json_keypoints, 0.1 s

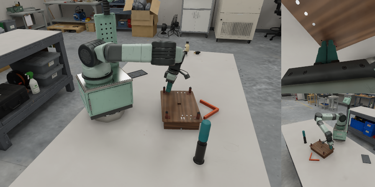R 75 381 88, -12 -12 -99, 65 -76 2, 6. Camera 920 -245 697, -76 39 -52, 46 89 -2
{"arm": {"points": [89.0, 395.9, 206.5, 66.3, 391.2, 88.1, 83.0, 371.5, 88.4]}}

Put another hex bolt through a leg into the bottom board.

{"arm": {"points": [89.0, 395.9, 204.5, 68.1, 389.0, 86.1, 81.1, 373.7, 86.4]}}
